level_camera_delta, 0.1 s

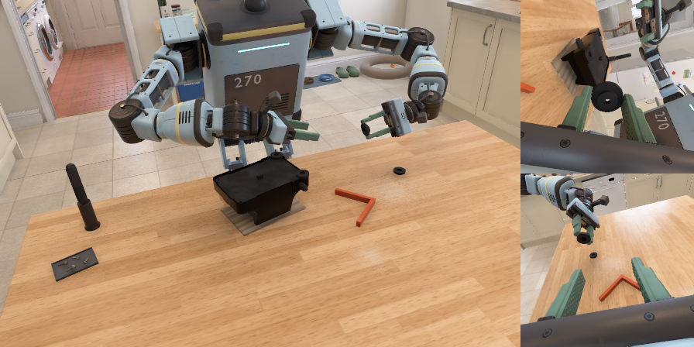R 95 499 995, 90 34 27, 29 0 -96, 62. L 287 569 1125, -94 18 -27, -28 -87 39, 39. Base. Camera 1550, -4 53 85, 100 7 0

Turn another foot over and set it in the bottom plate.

R500501500500500500500 L458487467509498521490 B500500500
